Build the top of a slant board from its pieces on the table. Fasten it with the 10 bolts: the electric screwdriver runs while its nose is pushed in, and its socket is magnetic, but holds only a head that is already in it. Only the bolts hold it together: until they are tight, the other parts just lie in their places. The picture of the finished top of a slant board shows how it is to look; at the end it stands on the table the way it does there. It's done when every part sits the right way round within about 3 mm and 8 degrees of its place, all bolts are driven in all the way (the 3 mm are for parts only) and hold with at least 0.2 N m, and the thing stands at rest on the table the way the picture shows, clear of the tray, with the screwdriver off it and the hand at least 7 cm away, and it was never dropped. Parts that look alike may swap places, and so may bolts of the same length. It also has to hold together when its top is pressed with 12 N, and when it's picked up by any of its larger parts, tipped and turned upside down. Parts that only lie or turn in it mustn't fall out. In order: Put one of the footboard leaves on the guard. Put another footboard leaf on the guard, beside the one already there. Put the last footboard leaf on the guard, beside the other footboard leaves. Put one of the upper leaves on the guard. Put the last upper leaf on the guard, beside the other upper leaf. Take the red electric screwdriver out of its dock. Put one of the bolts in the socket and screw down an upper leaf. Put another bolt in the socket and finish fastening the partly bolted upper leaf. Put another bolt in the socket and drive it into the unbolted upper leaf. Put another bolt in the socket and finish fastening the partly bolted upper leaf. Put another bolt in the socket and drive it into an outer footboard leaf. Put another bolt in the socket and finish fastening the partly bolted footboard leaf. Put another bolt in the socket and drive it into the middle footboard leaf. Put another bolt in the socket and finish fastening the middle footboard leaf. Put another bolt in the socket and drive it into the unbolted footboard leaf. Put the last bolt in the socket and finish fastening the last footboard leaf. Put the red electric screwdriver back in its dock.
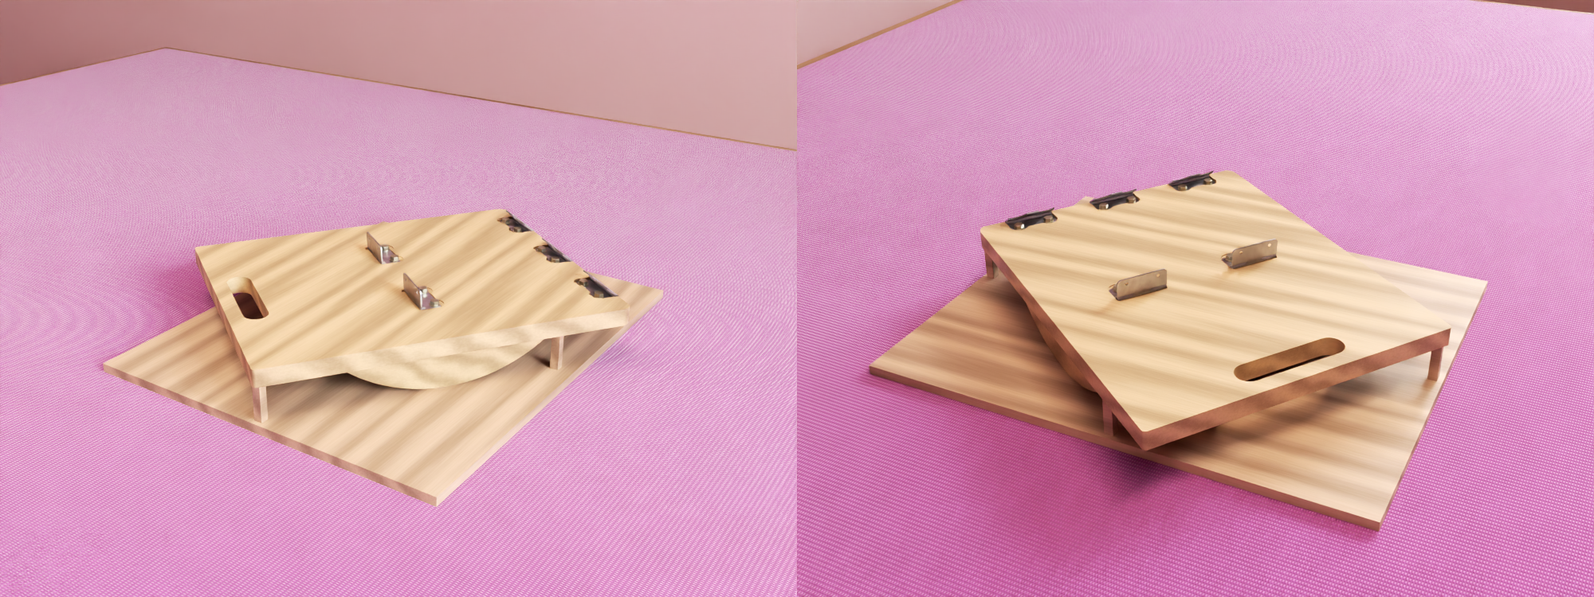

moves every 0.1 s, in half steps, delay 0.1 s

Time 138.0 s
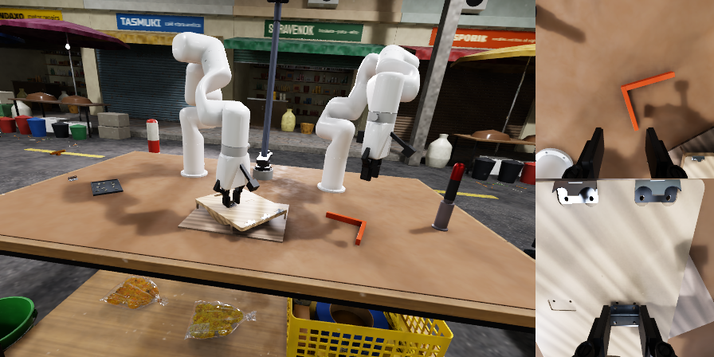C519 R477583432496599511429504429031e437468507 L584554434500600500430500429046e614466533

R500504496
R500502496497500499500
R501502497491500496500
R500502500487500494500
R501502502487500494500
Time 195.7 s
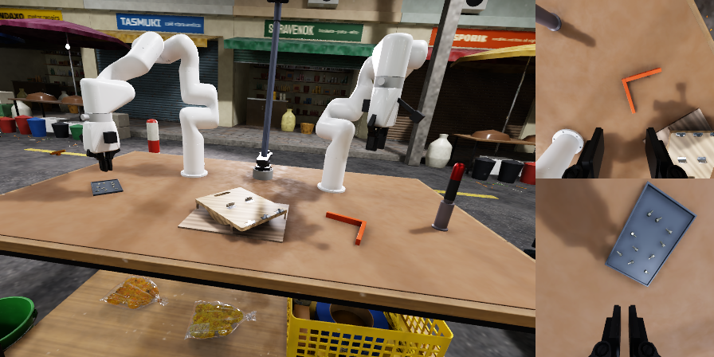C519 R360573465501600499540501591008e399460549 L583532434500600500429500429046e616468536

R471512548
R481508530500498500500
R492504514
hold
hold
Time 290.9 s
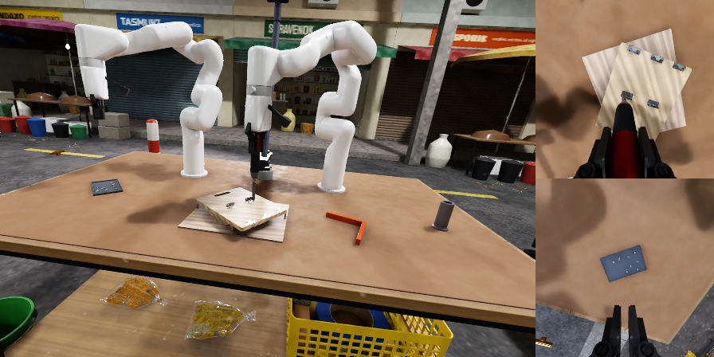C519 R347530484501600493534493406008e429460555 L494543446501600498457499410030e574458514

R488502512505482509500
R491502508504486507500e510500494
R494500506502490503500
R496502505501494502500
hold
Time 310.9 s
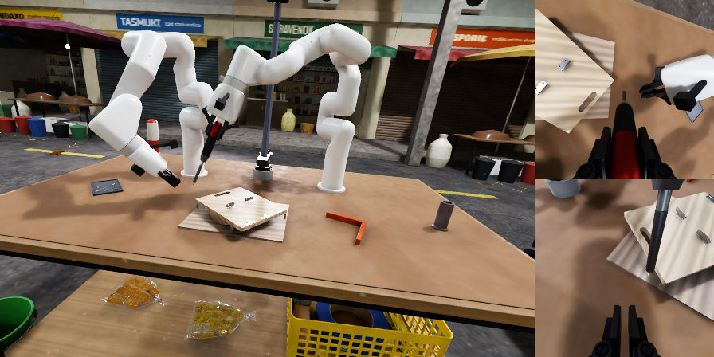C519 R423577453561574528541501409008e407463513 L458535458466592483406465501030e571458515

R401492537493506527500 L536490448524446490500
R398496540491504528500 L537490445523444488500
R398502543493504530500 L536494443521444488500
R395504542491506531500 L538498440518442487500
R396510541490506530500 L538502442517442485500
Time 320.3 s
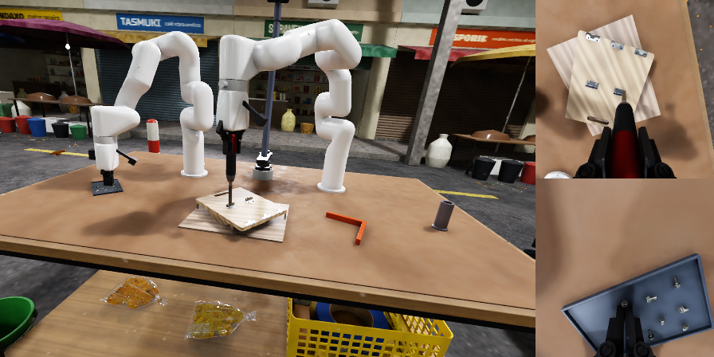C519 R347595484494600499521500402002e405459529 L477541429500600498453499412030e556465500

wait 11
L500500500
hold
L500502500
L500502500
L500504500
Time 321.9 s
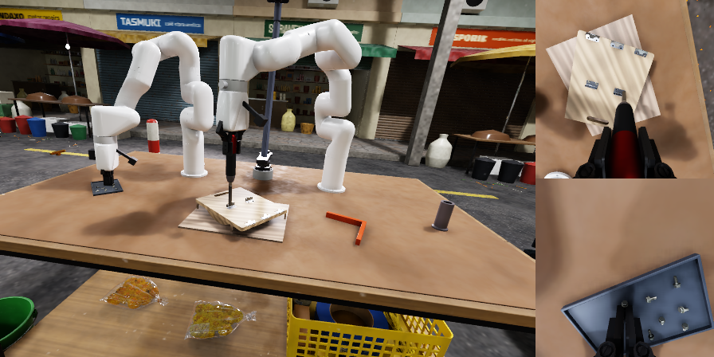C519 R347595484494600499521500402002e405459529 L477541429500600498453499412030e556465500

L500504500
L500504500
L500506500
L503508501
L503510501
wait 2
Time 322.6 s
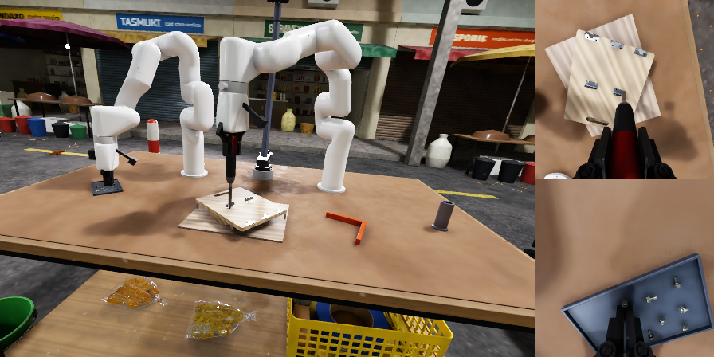C519 R347595484494600499521500402002e405459529 L477542428500600498453498412030e556465500

hold
hold
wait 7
L501506502
L501502502
L501498502
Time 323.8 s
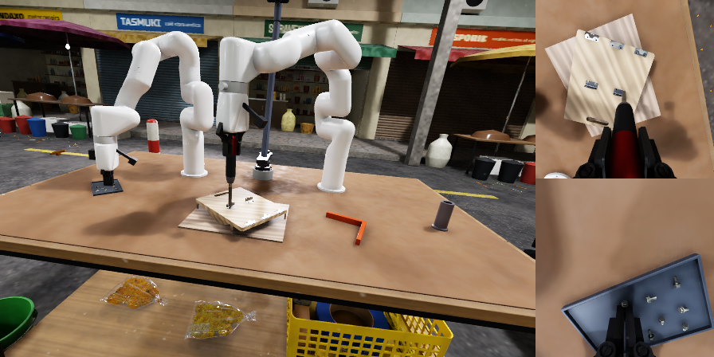C519 R347595484494600499521500402002e405459529 L477542428500600498453498412030e556465500

L501496502
L500490500
L499488498
hold
hold
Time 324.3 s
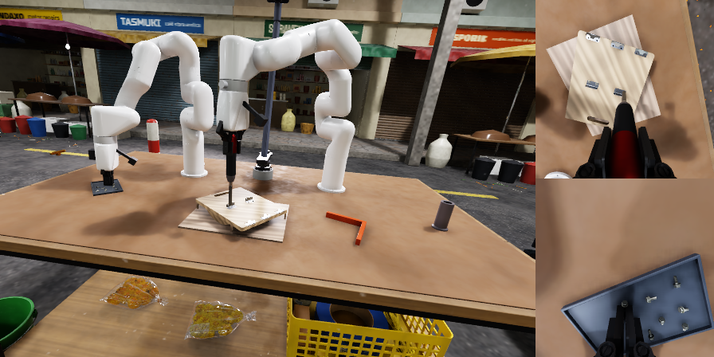C519 R347595484494600499521500402002e405459529 L477541429500600498453499412030e556465500

L500498500
hold
hold
hold
hold
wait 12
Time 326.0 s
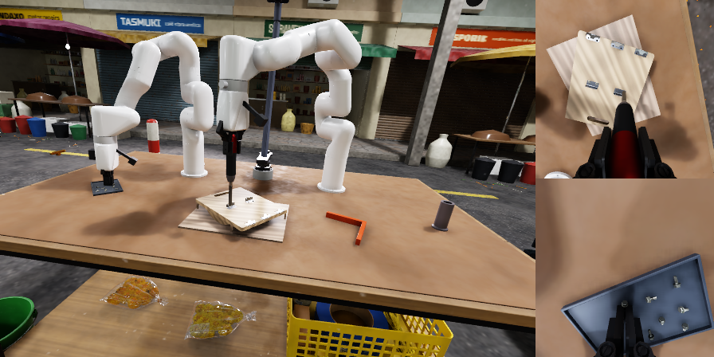C519 R347595484494600499521500402002e405459529 L477541429500600498453499412030e556465500

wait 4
L500500500
L500502500
L500504500
L500504500
L500506500
L500506500
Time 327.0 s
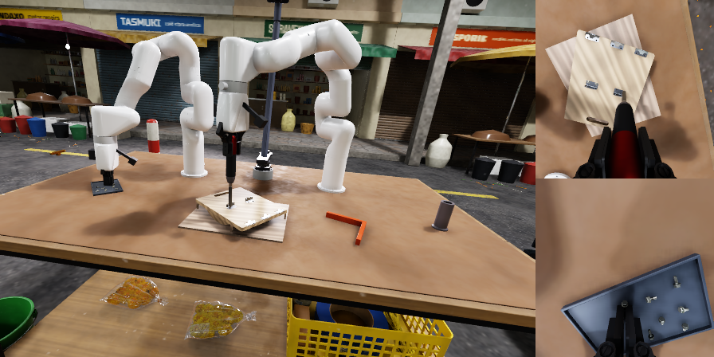C519 R347595484494600499521500402002e405459529 L477542429500600498453499412030e556465500

L500506500
hold
hold
hold
hold
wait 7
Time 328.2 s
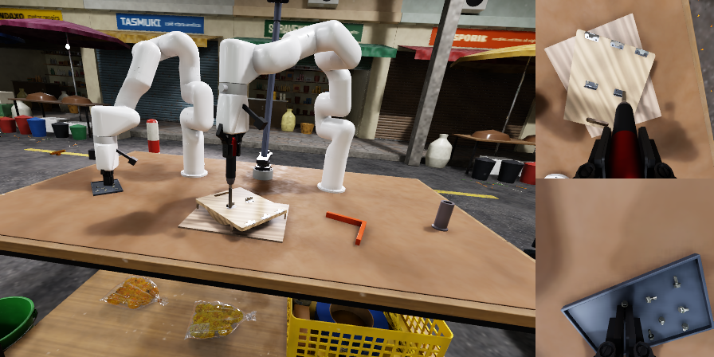C519 R347595484494600499521500402002e405459529 L477543429500600498453499412030e556465500

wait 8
R500498500 L500502500
R501490502
R508478498501498497500 L501506502
R522468489503498493500 L501508502
R541462480505496490500 L501508502
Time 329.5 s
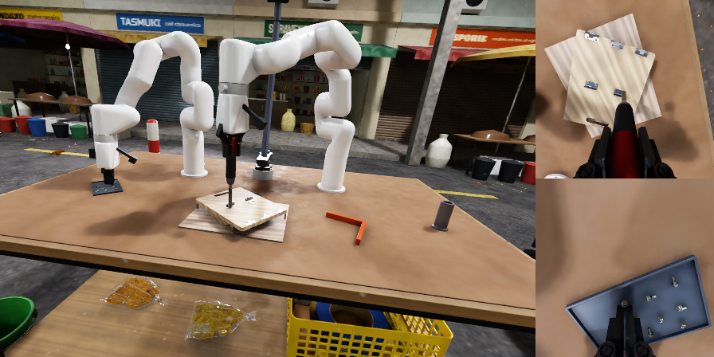C519 R348593484495600499522500402002e407459531 L477543429500600498453499412030e556465500

R562462474509496483500 L501510502
R579464469512494477500
R590470464512494474500 L501510502
R600474461511494472500 L500510500
R602478460512492469500
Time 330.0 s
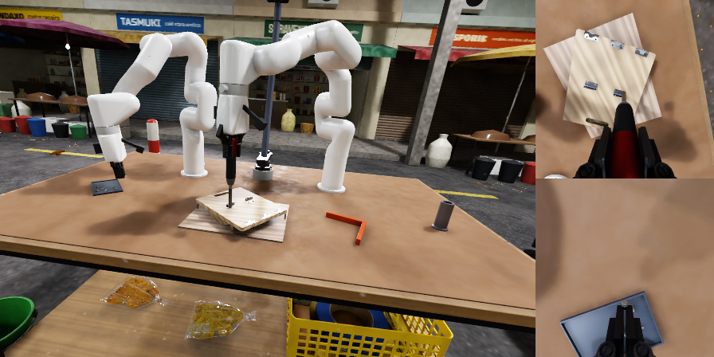C519 R366583477511599507527504404002e414458536 L477544429500600498453498412030e556465500

R600480461512492469500 L501510502
R598484462510494470500 L501510502
R600488461510494470500
R602494460512494469500
R604498456509494469500
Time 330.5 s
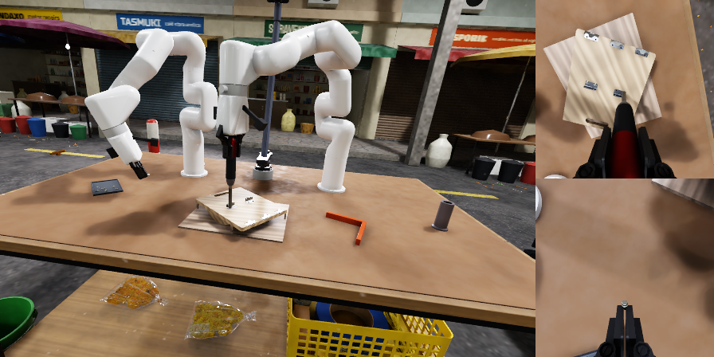C519 R390579467533593516533505406002e412458530 L477544429500600498453498412030e556465500

R601502458509494469500 L501510502
R597504460509494469500e473516444
R597508463507496470500
R586512469506498475500
R574512479505498481500 L501510502
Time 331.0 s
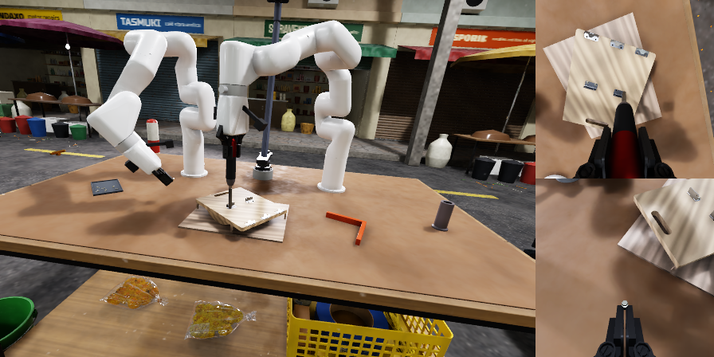C519 R420579455558577528540502408002e407462516 L477544429500600498453498412030e556465500

R553512487503498486500
R530510496500500493500
R515506498 L500510500
R504502500
hold
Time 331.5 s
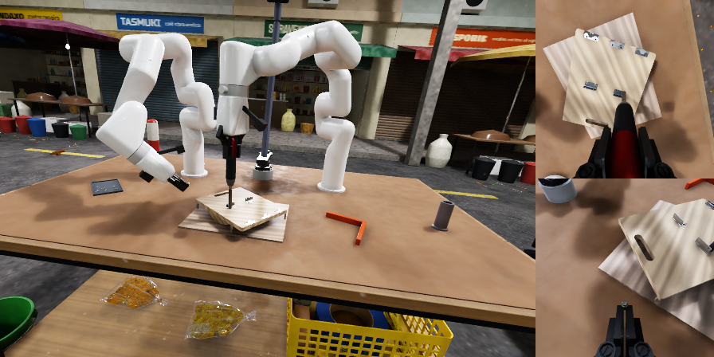C519 R433581451565570530542500409002e405465510 L477544429500600498453498412030e556465500

hold
hold
hold
hold
L501508502500500500500
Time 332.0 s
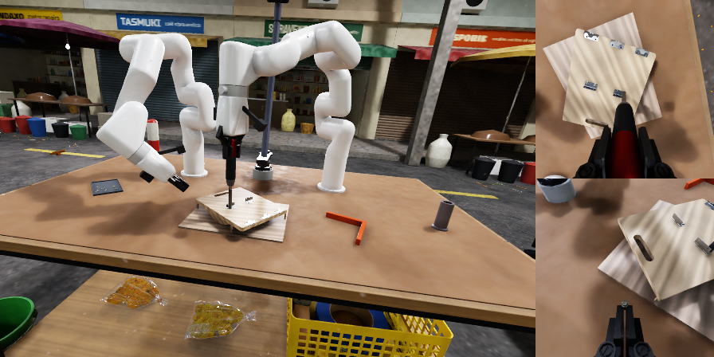C519 R433581452565570530542500409002e405465510 L477544429500600498453499412030e556465500

hold
hold
hold
hold
hold
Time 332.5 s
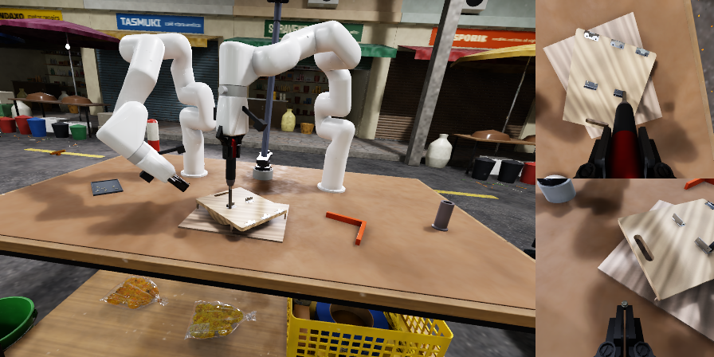C519 R433581452565570530542500409002e405465510 L477544429500600498453499412029e556465500

hold
hold
hold
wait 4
L502504499500496500500
L502500499500492500500
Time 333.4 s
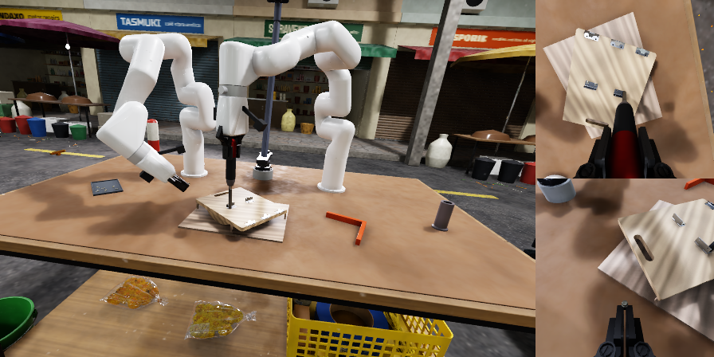C519 R433581452565570530542500409002e405465510 L477544429500600498453499412029e556465500

L500494500
L500490500499496498500
L499488498
L501488497500500500500
hold
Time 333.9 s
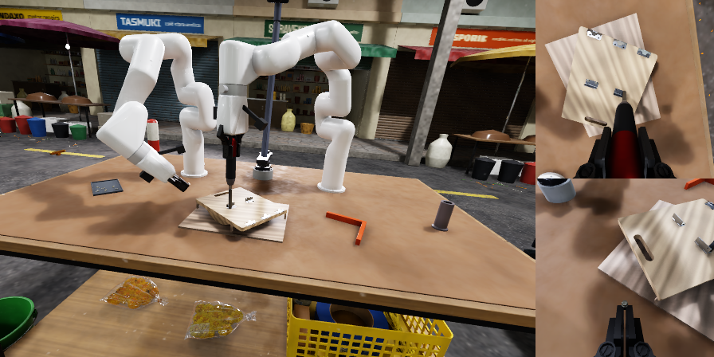C519 R433581452565570530542500409002e405465510 L477543429500600498457499410029e556465500

hold
hold
hold
hold
L498492501
L498482501
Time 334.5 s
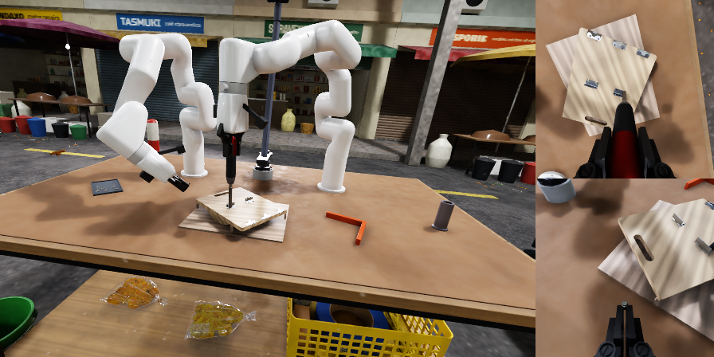C519 R433581452565570530542500409002e405465510 L477543429500600498456499410029e556465500

L496468505499508503500
L493458511496518505500
L487452522494528509500
L480450533493538511500
L475454541491548512500
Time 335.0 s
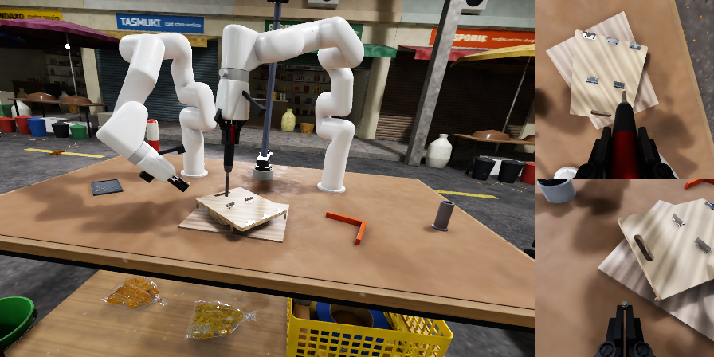C519 R433581452565570530542500409002e405465510 L475533432495600495443493418029e559463503

L473458544489552513500
L471468548487552513500
L469474554484554512500
L467484557481554511500
L469494556481550511500
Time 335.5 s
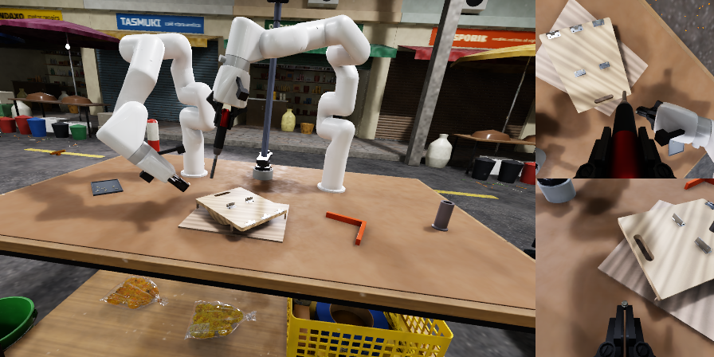C519 R433581452565570530542500409002e405465510 L467524446479597489413477458029e568459511

L470510555480550510500
L471516553478550511500
L472528547477546509500
L476532538479540508500
L481532526487528506500
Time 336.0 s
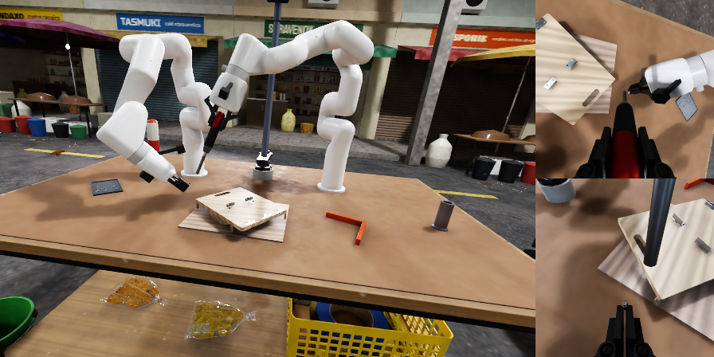C519 R433581452565570530542500409002e405465510 L459529460464592483407465506029e574458517

L483528515492516502500
L488522503496508500500
L493516500
hold
hold
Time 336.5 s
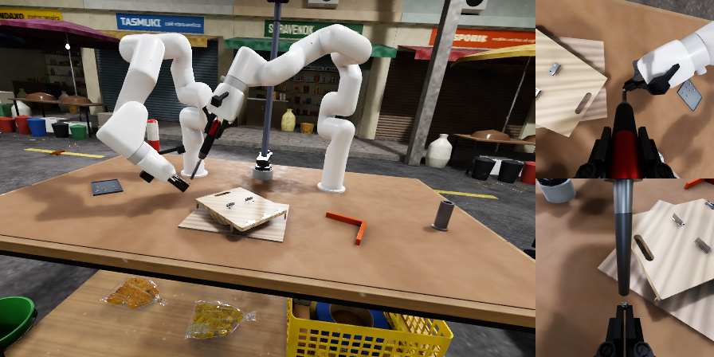C519 R433581452565570530542500409002e405465510 L456535462461590482408464518029e572458516

L502498499499500503500
hold
L500498500
hold
hold
hold
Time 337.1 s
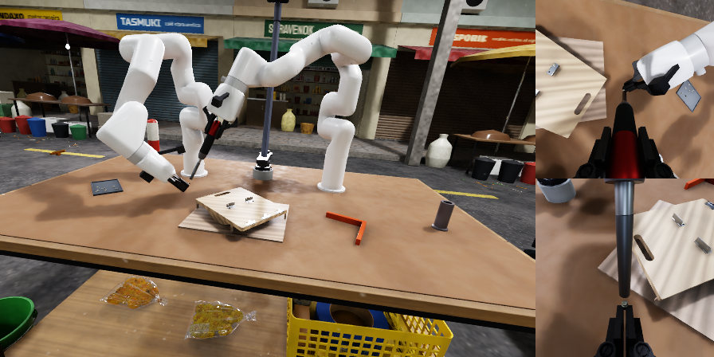C519 R433581452565570530542500409002e405465510 L456535462460590482409463518029e573458516

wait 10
L499504498
L496512498
L495516496
R500498500 L496512498
L497506499
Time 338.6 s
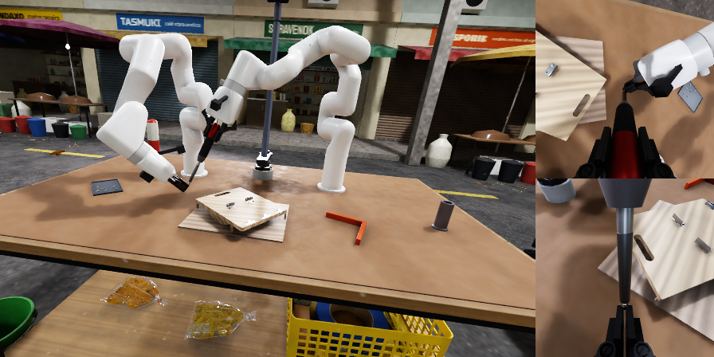C519 R433581452565570530542500409002e405465510 L455538462460590482409463518029e571458516

L497504499
hold
L500502500500498500500
L500502500507482503500
L500502500514464508500
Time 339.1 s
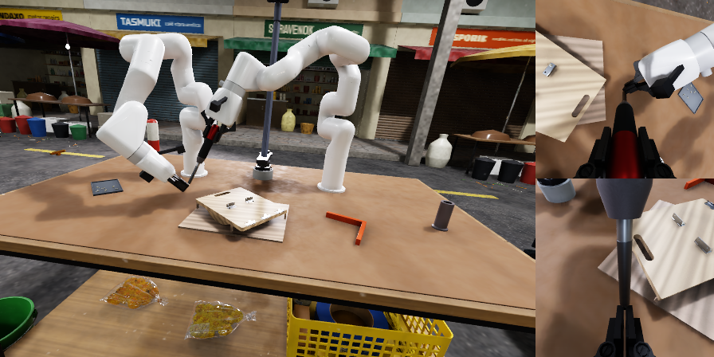C519 R433581452565570530542500409002e405465510 L455538462460590481409463516029e570459515

L500502500521454511500
L500502500521450511500
L500500500520450509500
L500500500521450511500
L501500497521450511500
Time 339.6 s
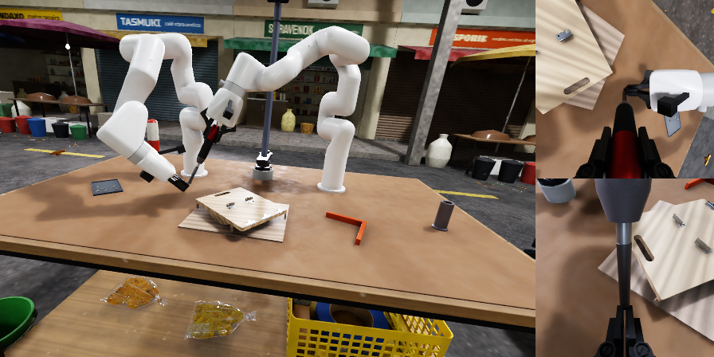C519 R433581452565570530542500409002e405465510 L455539462461590481416456468029e570459515

L500498500520450509500
L500498500520452509500
L502500499521450511500
L500500500521450511500
L500498500520452509500
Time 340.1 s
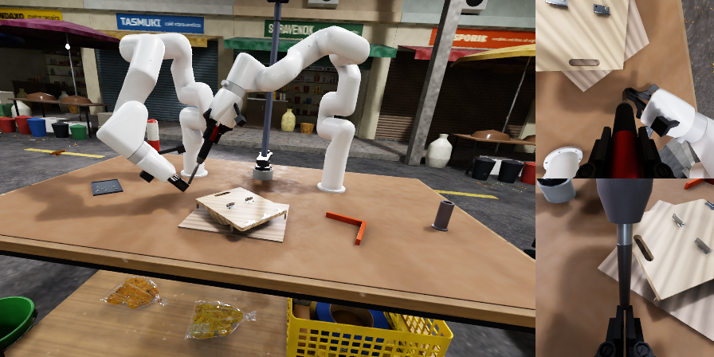C519 R433581452565570530542500409002e405465510 L455539461461590481446460426029e570459515

R500500500 L501500497513470506500
L500500500
L498500501497502499500
L500500500
hold
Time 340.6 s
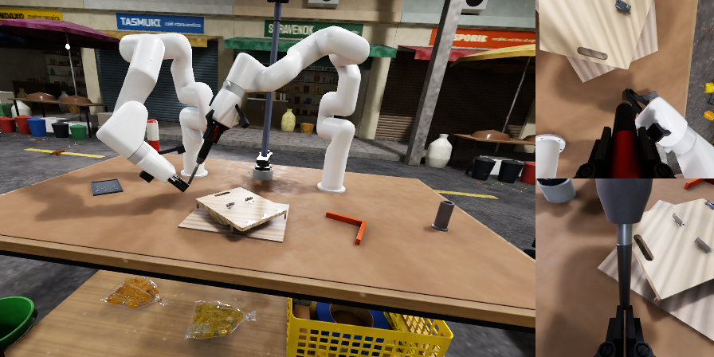C519 R433581452565570530542500409002e405465510 L455539461461590481460465415029e570459515

hold
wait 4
R500500500502500499503
hold
L500498500
R495494499 L503492498499500498500
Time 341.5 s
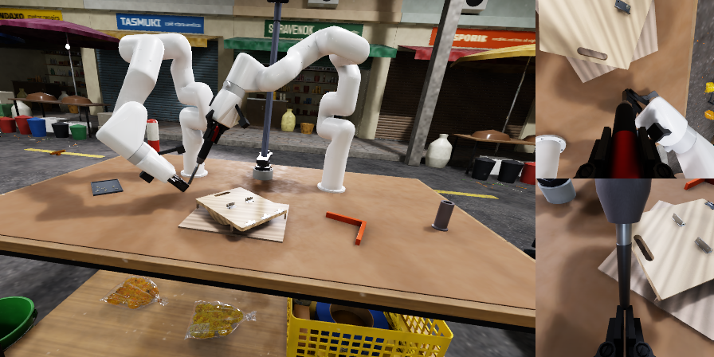C519 R433581452565570530541501409002e405465509 L455539461461590481460465415029e570459515

R486488497501502502500 L512486493501500497500
R469484495506510506500 L525476480504500491500
R461482500513516511500 L538470466508500486500
R450484507522526517500 L551472446511500479500
R445486510528534523500 L564482431512498474500
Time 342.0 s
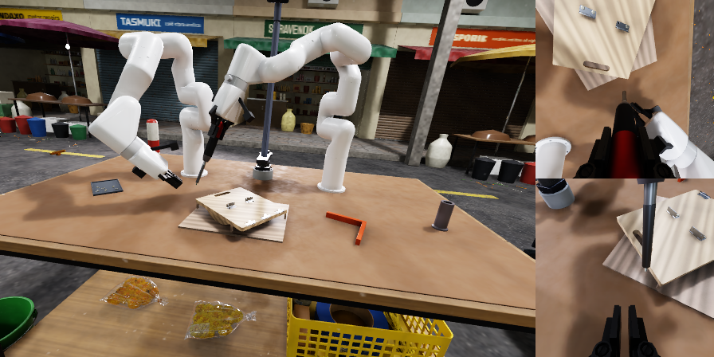C519 R426578452564571529533510406008e405464512 L461535456469594485457472414029e571458515

R442492516532540525500 L566490423513498471500
R445492517532542525500 L564498424515500470500
R443496518533546527500 L558508430514500473500
R442496516530544526500 L546518444510500478500
R442498516529544525500 L529524466505500485500
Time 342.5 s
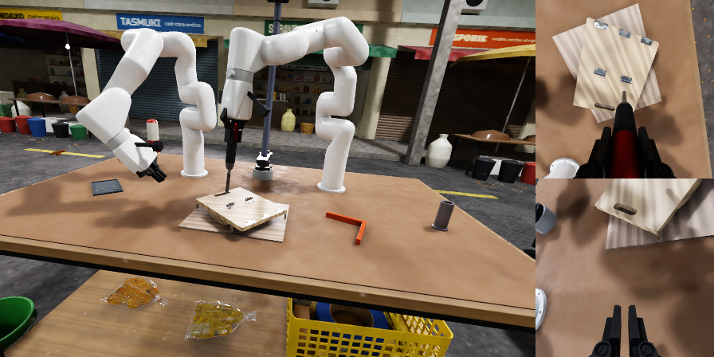C519 R411576456558577527488541409008e406462517 L478534436494600496453494412029e564461507

R440500517530546526500 L518526480504500491500
R443502518527546526500 L505518490
R443502518527548526500 L501512497
R440502517527550526500 L500506500
R445504517524548525500 L500502500
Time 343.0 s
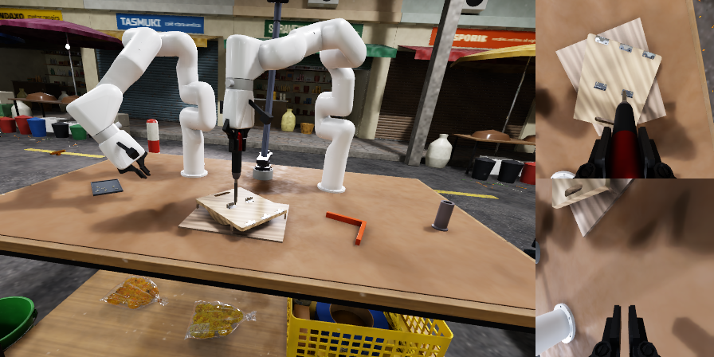C519 R394576461550583525442554439008e406461521 L481540433500600499452499412029e561463502

R441506519523548523500
R440508517523550523500
R440508517523552523500
R442510516522552524500
R442512516521552523500
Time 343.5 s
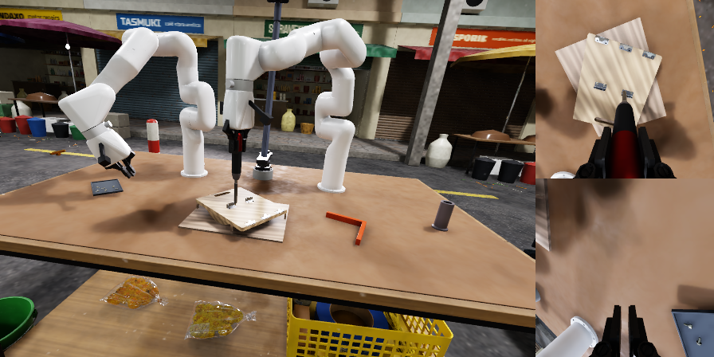C519 R379578466543588522412546487008e405461522 L481540432500600499452499412029e561463502

R445514517520552521500
R442512516518554522500
R442512516516554523500
R443514518516554523500
R443518518517556520500
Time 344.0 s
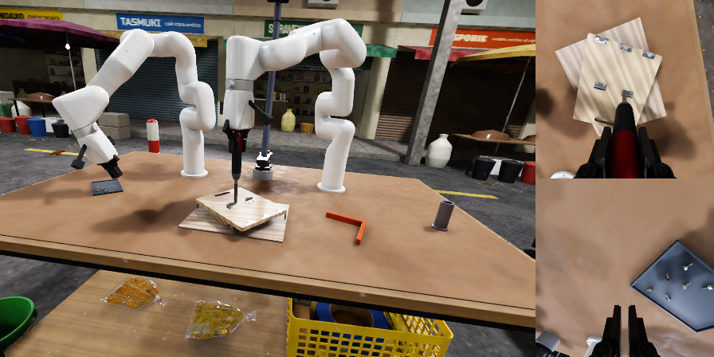C519 R363581471535592518412526539008e402461522 L481540433500600499452499412029e561463502

R444518515514556520500
R444518515512554521500
R452520513511548519500
R457526514509544515500
R468526510506532510500
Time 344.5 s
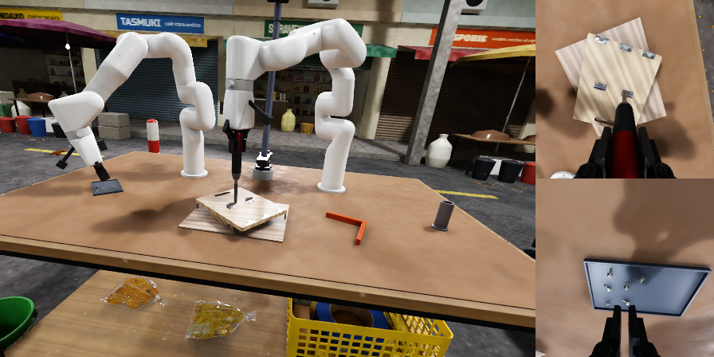C519 R348587475527595515440505580008e399463519 L481540432500600499452499412029e561463502

R483524506504518507500
R492520502500508504500
R497514502
R500508500
hold
